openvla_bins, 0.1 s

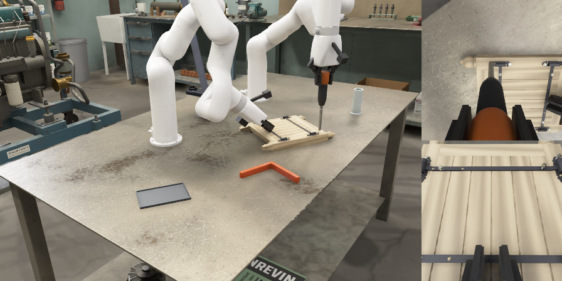R 214 -59 1485, 73 48 49, 35 36 -86, 14. L 400 -221 1370, 3 93 37, -94 16 -31, 37. Camera 596, -3 -92 -39

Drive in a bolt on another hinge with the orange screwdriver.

128 128 128 128 128 128 41 127 130 129 128 128 128 0
